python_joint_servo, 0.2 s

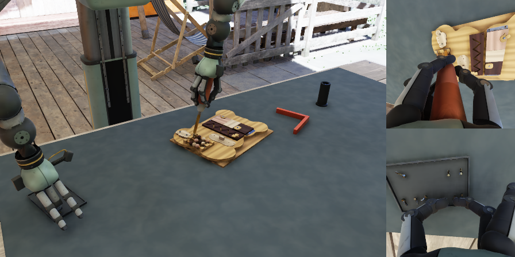R joints 57 48 -83 59 -59 -2 81, 554 -409 15, 5 13 -99, 96 27 8, 7, tips 0 -13 129, 23 102 129, 0 12 131, -23 102 129. L joints 87 39 -111 110 -57 -7 68, 461 123 152, 2 -20 -98, -1 98 -20, 27, tips 0 15 144, 23 0 146, 0 -29 147, -23 -1 146. Torso joints 835. Base. Camera 1332 -454 644, -74 45 -50, 52 85 0
right.servo_j([0.997, 0.841, -1.456, 1.032, -1.032, -0.031, 1.415])
right.gripper.move(0.007)
right.move_thumb(0.000, -0.013, 0.129)
right.move_index(0.023, 0.102, 0.129)
right.move_middle(0.000, 0.012, 0.131)
right.move_ring(-0.023, 0.102, 0.129)
left.servo_j([1.513, 0.682, -1.942, 1.924, -1.002, -0.124, 1.195])
left.gripper.move(0.027)
left.move_thumb(0.000, 0.015, 0.144)
left.move_index(0.023, 0.000, 0.146)
left.move_middle(0.000, -0.029, 0.147)
left.move_ring(-0.023, -0.001, 0.146)
torso.move(0.835)
base.move(0.000, 0.000, 0.000)

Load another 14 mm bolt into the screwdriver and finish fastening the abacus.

right.servo_j([0.997, 0.840, -1.456, 1.031, -1.031, -0.030, 1.414])
right.move_index(0.023, 0.102, 0.130)
right.move_middle(0.000, 0.011, 0.130)
right.move_ring(-0.023, 0.102, 0.130)
left.servo_j([1.523, 0.641, -1.942, 1.920, -1.040, -0.134, 1.237])
left.gripper.move(0.012)
left.move_thumb(0.000, -0.002, 0.136)
left.move_middle(0.000, -0.002, 0.137)
left.move_ring(-0.023, -0.001, 0.145)
